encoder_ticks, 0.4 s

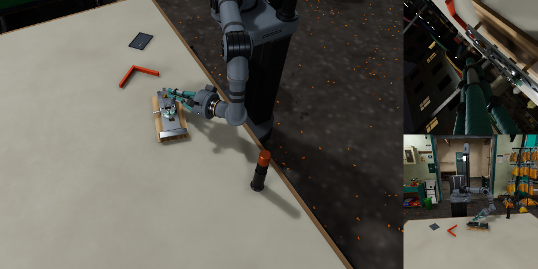R joints -38 -30 81 85 -83 104 -133, 468 193 85, 48 -85 -21, -11 18 -98, 9. Torso joints 740. Base. Camera 745 1045 1025, -25 -53 -81, -89 45 -2
1615,1709,2974,3021,1103,3234,533,9,740,0,0,2048

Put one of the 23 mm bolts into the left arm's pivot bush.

1614,1711,2983,3013,1103,3233,534,0,740,0,0,2048
